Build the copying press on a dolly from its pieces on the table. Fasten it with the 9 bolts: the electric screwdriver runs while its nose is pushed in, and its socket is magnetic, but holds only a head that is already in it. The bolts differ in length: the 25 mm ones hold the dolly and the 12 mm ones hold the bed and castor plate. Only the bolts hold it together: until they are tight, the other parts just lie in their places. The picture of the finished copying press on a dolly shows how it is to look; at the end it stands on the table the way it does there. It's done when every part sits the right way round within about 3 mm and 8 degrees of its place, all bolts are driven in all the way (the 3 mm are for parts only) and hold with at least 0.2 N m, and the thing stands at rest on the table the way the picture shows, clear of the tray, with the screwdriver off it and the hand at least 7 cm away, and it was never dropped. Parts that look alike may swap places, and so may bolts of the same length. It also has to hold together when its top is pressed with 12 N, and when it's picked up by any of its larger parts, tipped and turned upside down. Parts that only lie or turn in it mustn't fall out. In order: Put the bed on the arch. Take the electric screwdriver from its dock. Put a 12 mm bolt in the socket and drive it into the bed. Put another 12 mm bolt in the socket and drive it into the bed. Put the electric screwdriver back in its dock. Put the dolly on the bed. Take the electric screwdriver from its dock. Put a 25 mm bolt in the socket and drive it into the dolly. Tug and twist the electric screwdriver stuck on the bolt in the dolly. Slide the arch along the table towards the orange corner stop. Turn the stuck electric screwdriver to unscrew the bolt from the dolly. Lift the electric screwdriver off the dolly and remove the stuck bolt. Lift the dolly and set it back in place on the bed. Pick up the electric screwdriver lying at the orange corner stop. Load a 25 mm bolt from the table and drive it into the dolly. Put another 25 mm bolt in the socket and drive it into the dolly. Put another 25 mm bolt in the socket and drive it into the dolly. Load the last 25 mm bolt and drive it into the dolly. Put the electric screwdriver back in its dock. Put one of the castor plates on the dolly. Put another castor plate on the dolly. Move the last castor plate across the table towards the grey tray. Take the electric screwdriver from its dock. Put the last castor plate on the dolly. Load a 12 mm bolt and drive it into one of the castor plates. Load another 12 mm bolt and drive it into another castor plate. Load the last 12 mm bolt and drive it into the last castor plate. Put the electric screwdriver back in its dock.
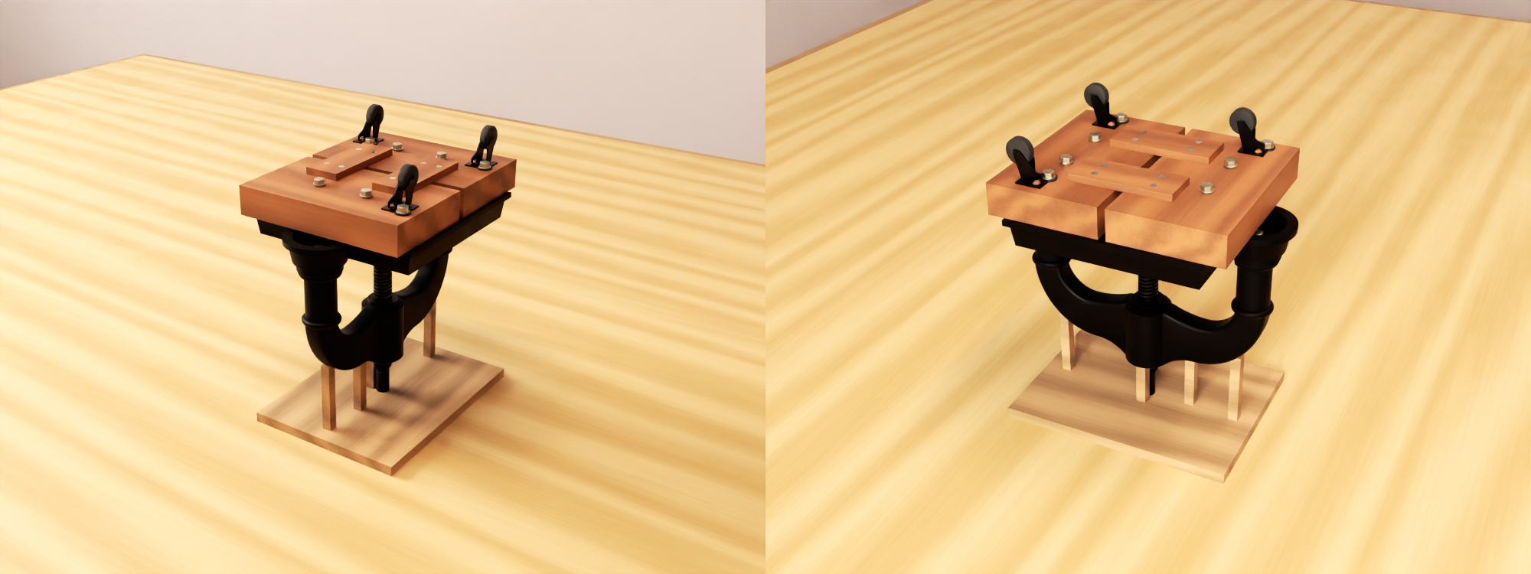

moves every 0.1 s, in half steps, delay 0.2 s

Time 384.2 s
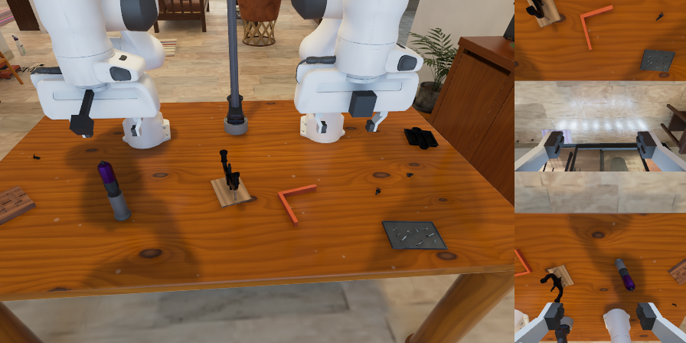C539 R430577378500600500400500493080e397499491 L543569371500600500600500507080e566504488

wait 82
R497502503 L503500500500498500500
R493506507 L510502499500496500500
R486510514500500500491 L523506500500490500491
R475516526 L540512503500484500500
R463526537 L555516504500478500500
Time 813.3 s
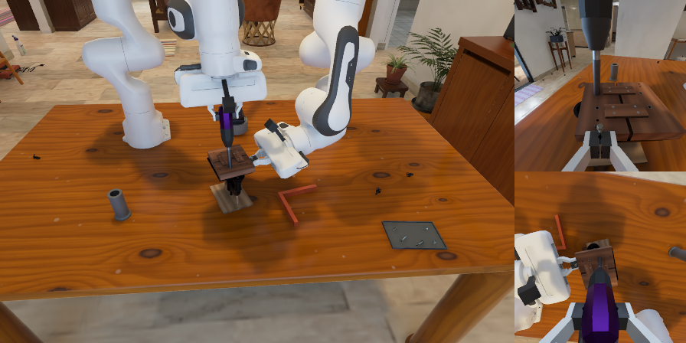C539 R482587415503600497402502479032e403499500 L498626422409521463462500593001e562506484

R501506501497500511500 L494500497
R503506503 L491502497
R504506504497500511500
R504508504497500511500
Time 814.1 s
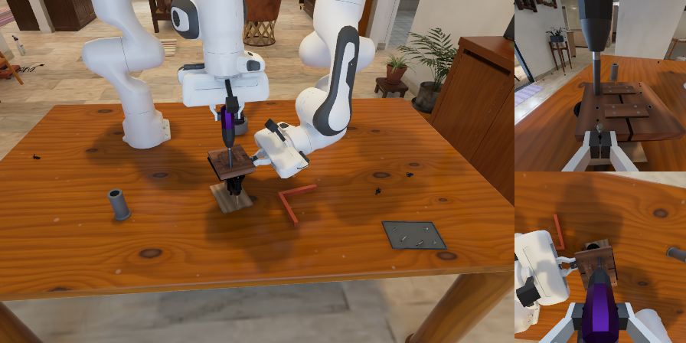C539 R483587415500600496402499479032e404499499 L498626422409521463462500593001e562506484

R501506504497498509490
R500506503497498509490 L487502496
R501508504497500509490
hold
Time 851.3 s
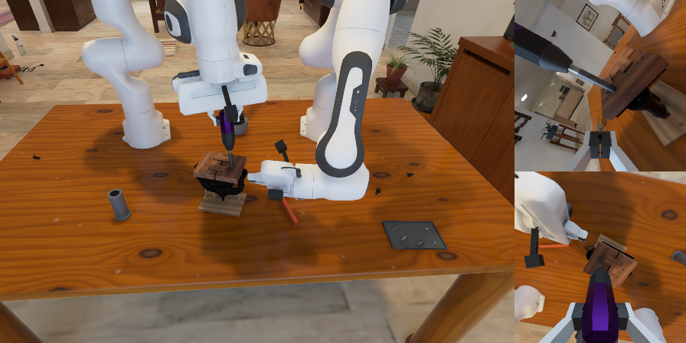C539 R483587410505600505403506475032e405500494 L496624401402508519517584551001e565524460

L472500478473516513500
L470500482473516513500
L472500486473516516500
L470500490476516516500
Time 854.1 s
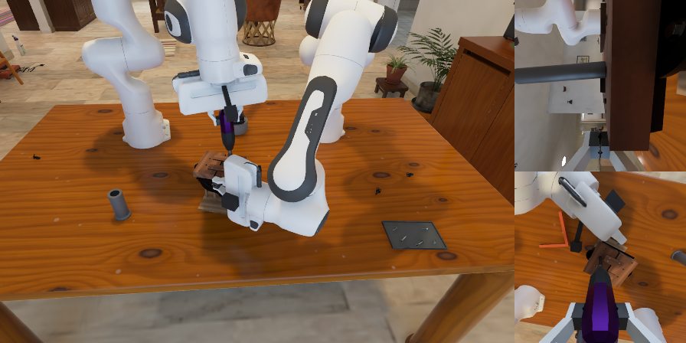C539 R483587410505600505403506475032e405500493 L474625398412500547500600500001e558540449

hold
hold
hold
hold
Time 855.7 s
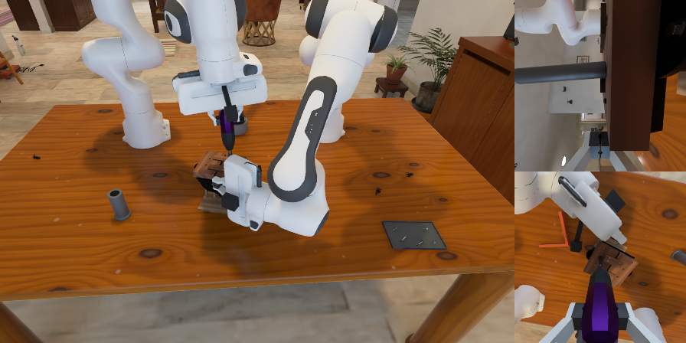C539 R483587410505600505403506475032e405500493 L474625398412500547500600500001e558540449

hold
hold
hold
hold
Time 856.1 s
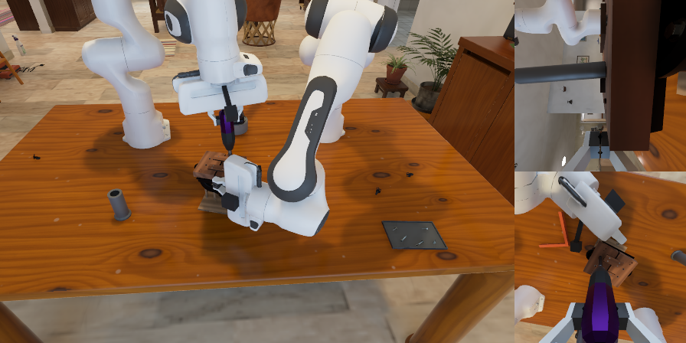C539 R483587410505600505403506475032e405500493 L474625398412500547500600500001e558540449

hold
hold
hold
hold
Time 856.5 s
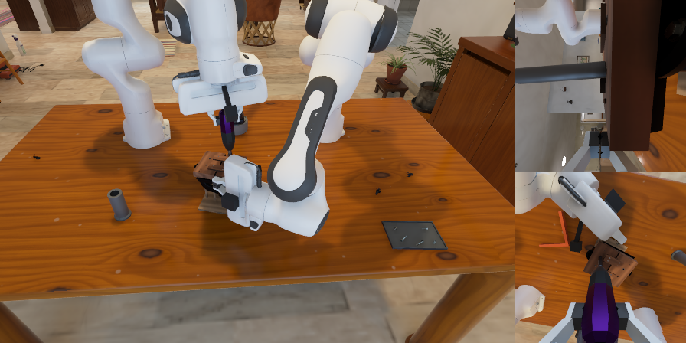C539 R483587410505600505403506475032e405500493 L474625398412500547500600500001e558540449

hold
hold
hold
hold
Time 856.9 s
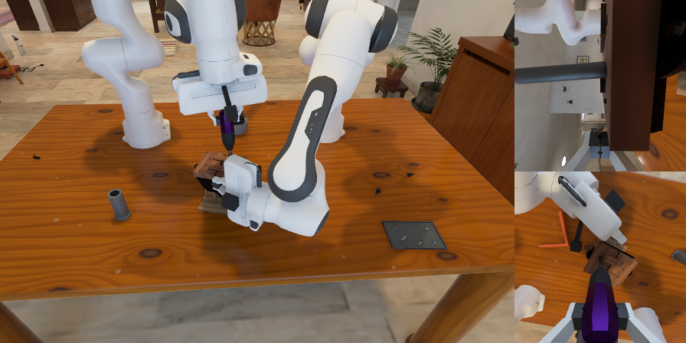C539 R483587410505600505403506475032e405500493 L474625398412500547500600500001e558540449

hold
hold
hold
hold
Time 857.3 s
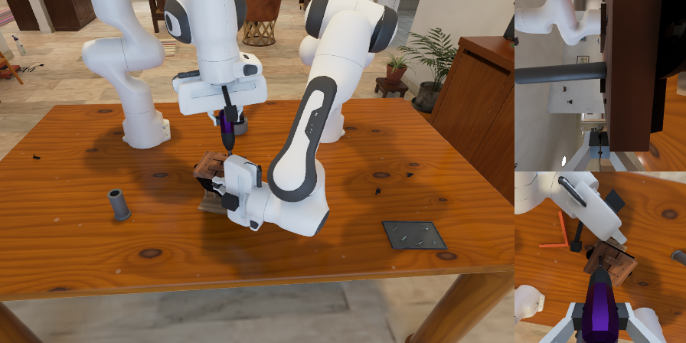C539 R483587410505600505403506475032e405500493 L474625398412500547500600500001e558540449

hold
hold
hold
hold
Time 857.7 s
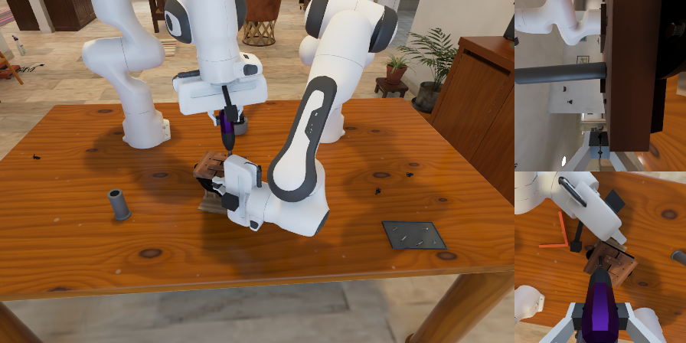C539 R483587410505600505403506475032e405500493 L474625398412500547500600500001e558540449

hold
hold
hold
hold
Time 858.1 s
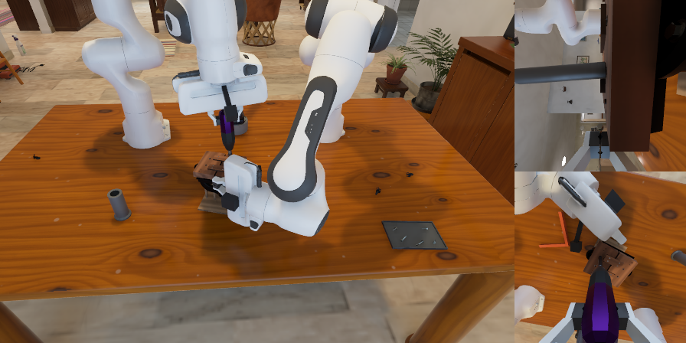C539 R483587410505600505403506475032e405500493 L474625398412500547500600500001e558540449

hold
hold
hold
hold
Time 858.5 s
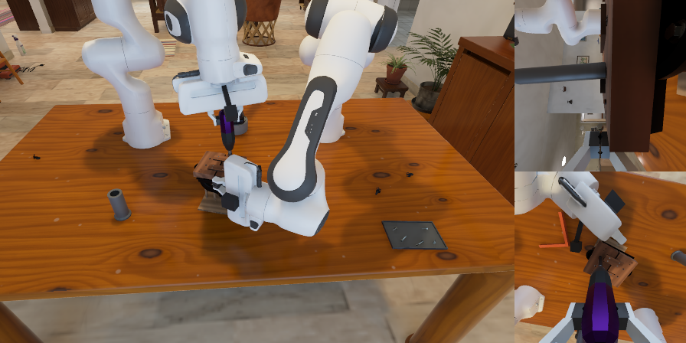C539 R483587410505600505403506475032e405500494 L474625398412500547500600500001e558540449

hold
hold
hold
hold
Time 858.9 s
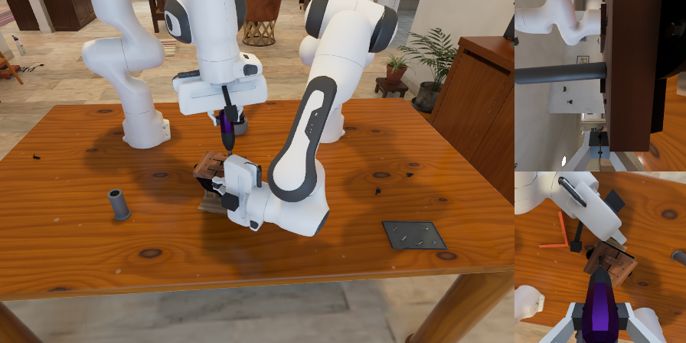C539 R483587410505600505403506475032e405500493 L474625398412500547500600500001e558540449

hold
hold
R500498500500500497500
hold
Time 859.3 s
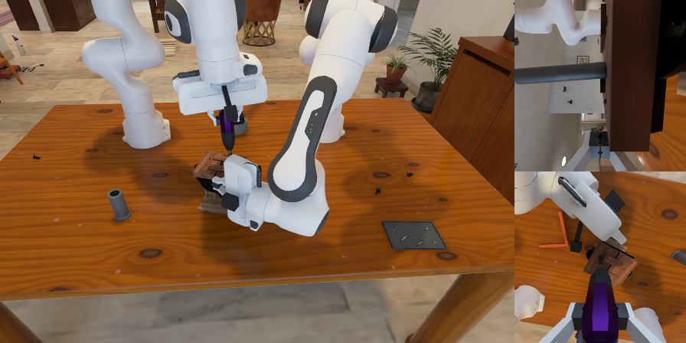C539 R483587410505600505403506475032e405500493 L474625398412500547500600500001e558540449

hold
hold
hold
hold
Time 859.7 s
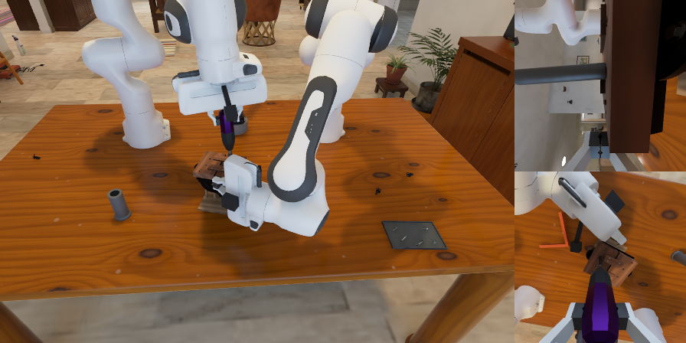C539 R483587410505600505403506475032e405500494 L474625398412500547500600500001e558540449

hold
hold
hold
hold
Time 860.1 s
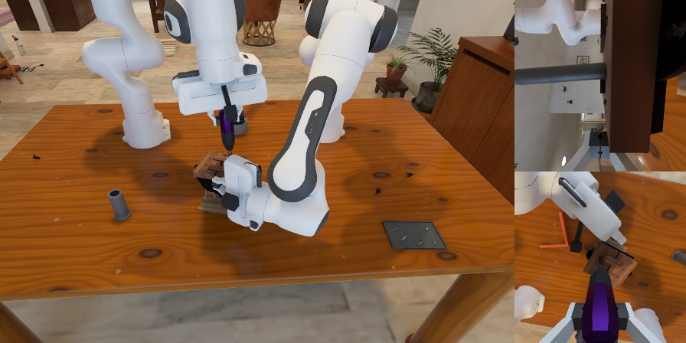C539 R483587410505600505403506475032e405500493 L474625398412500547500600500001e558540449

hold
hold
hold
hold
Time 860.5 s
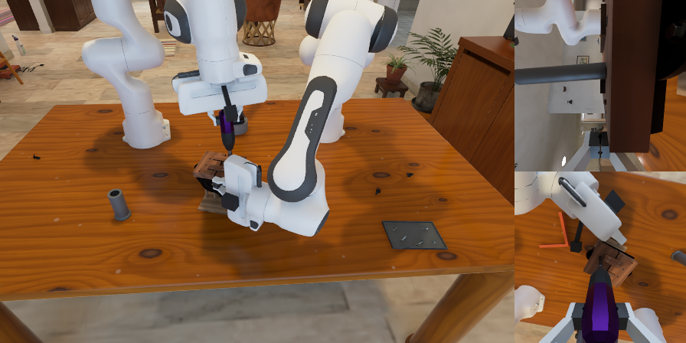C539 R483587410505600505403506475032e405500493 L474625398412500547500600500001e558540449

hold
R501498499500500497500
hold
R500498500
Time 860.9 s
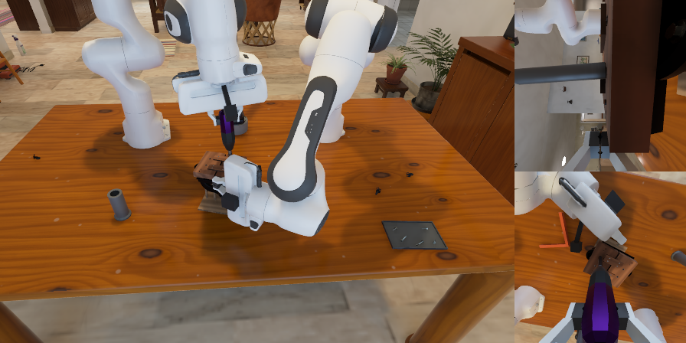C539 R483587410505600505403506475032e405500494 L474625398412500547500600500001e558540449

hold
hold
hold
hold
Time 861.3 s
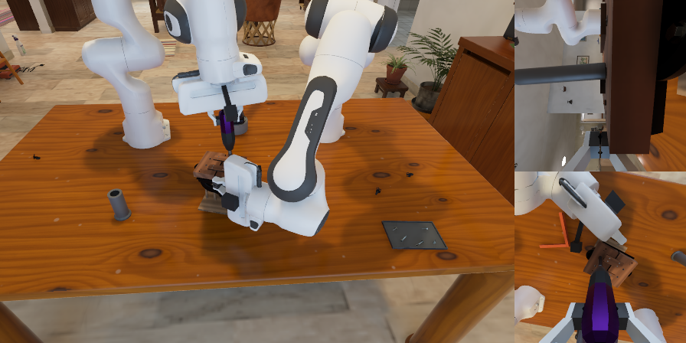C539 R483587410505600505403506475032e405500494 L474625398412500547500600500001e558540449

hold
hold
hold
hold
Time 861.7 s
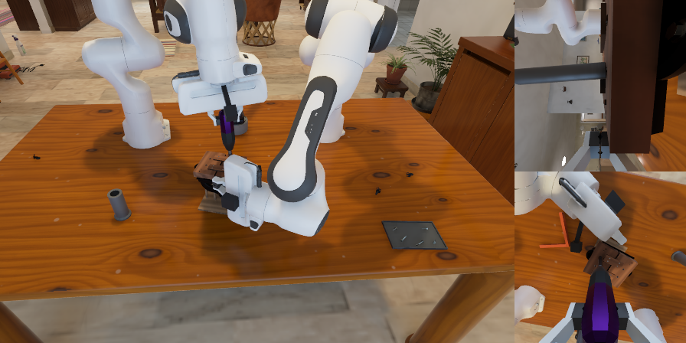C539 R483587410505600505403506475032e405500494 L474625398412500547500600500001e558540449

hold
hold
hold
hold
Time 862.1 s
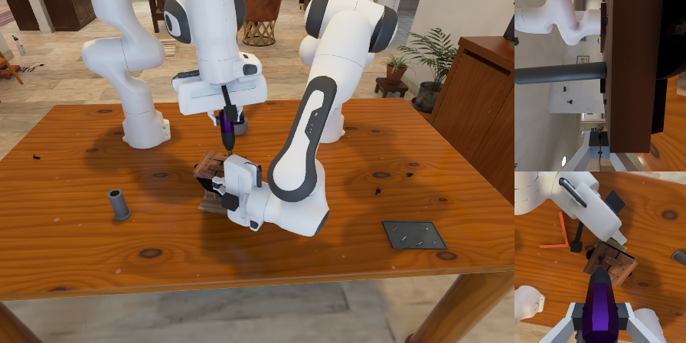C539 R483587410505600505403506475032e405500494 L474625398412500547500600500001e558540449

hold
hold
hold
hold
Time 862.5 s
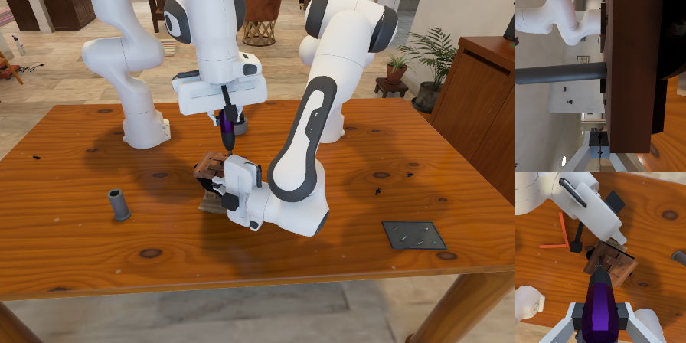C539 R483587410505600505403506475032e405500494 L474625398412500547500600500001e558540449

hold
hold
hold
hold
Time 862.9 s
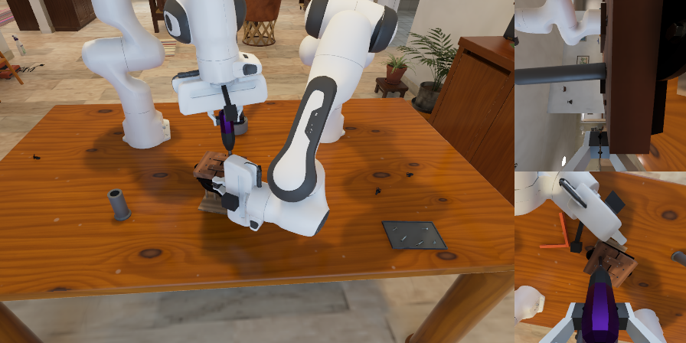C539 R483587410505600504403506475032e405500494 L474625398412500547500600500001e558540449

hold
hold
hold
hold
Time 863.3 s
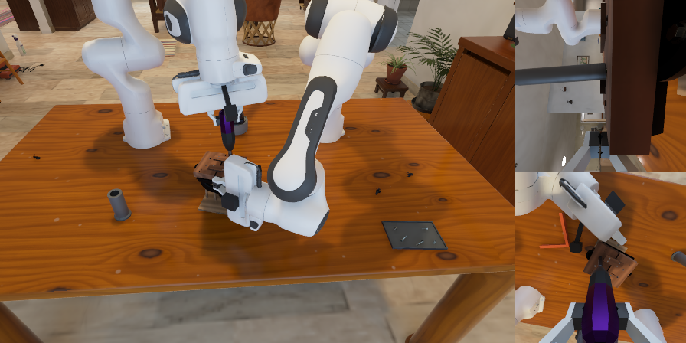C539 R483587410505600504403506475032e405500494 L474625398412500547500600500001e558540449

hold
hold
hold
hold
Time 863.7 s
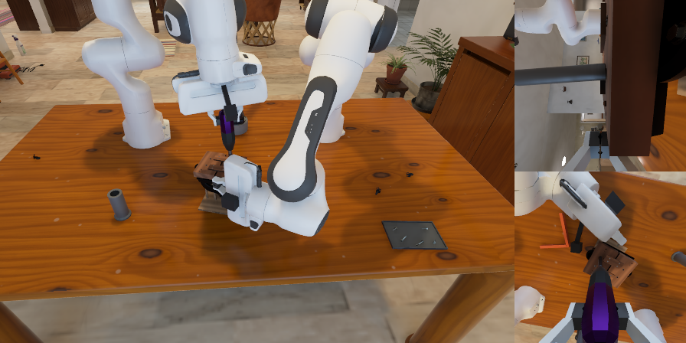C539 R483587410506600504403506475032e405500494 L474625398412500547500600500001e558540449

hold
hold
hold
hold
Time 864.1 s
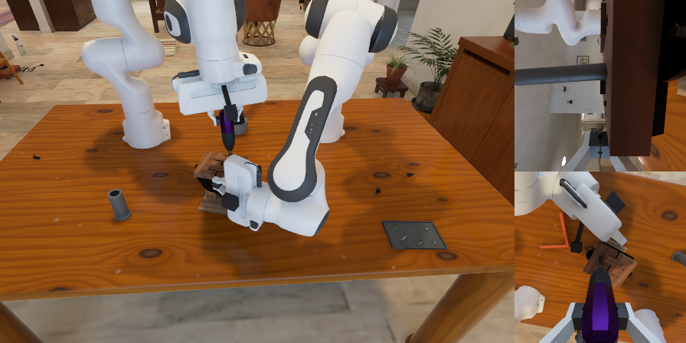C539 R483587410506600504403506475032e405500494 L474625398412500547500600500001e558540449

hold
hold
hold
hold
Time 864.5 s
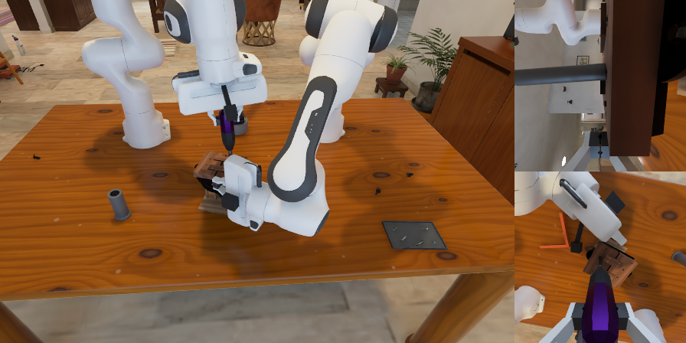C539 R483587410506600504403506475032e405500494 L474625398412500547500600500001e558540449

hold
hold
hold
hold
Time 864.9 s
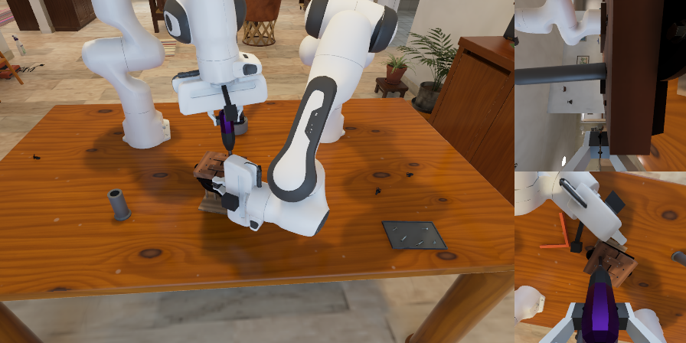C539 R483587410505600504403506475032e405500494 L474625398412500547500600500001e558540449

hold
hold
hold
hold
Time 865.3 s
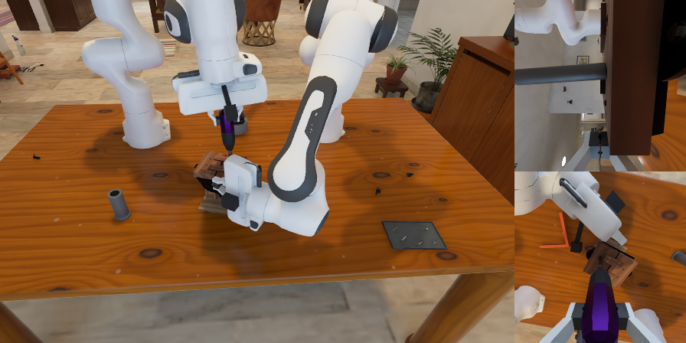C539 R483587410505600504403506475032e405500494 L474625398412500547500600500001e558540449

hold
hold
hold
hold
